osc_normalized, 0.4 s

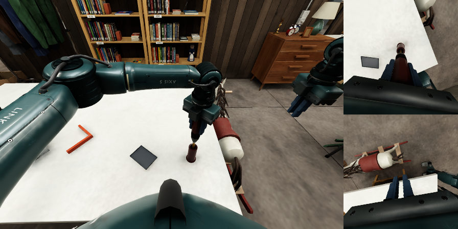R 461 -440 286, 0 0 -100, -100 0 0, 12. L 437 -96 227, 0 0 -100, -68 -73 0, 34. Base. Camera 112 -1 603, 73 -1 -69, -1 -100 0

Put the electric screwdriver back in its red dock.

[0.000, 0.000, 0.000, 0.000, 0.000, 0.000, 0.78, 0.002, -0.004, -0.230, 0.000, 0.000, 0.000, 1.00, 0.000, 0.000, 0.000]
